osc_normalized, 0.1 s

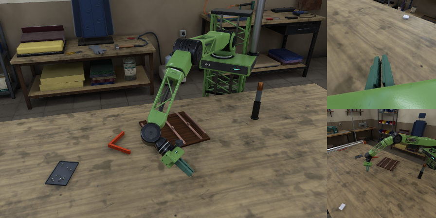R 1158 200 75, 12 86 -50, 96 2 26, 6. Base. Camera 1959 468 874, -77 -39 -50, -44 90 -1

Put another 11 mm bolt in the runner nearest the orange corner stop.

[-0.045, -0.047, -0.004, -0.080, -0.146, 0.125, 1.00, 0.000, 0.000, 0.000]
